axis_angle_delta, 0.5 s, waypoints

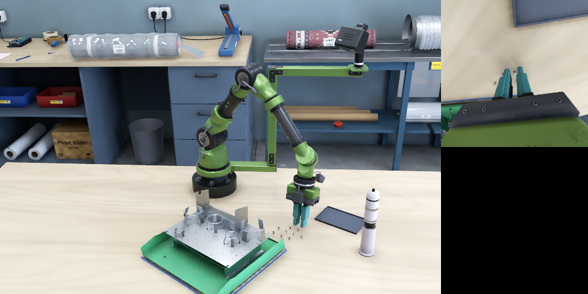R 259 315 31, 19 -7 -98, 47 88 3, 15. Camera 1553 246 907, -90 -13 -42, -12 99 -4

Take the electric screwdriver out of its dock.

position: 2.3 4.7 7.0; rotation: 0.18 0.26 -0.95 24.5; gripper: 2.9
